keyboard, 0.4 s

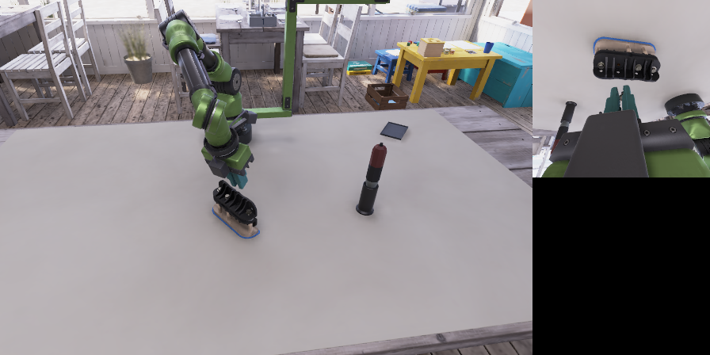R -59 467 618, 19 93 32, -87 1 49, 9. Camera 604, 1 60 80, 100 -1 0

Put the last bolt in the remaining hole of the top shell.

> a24 f17 s21 i2 e16 l1 x9
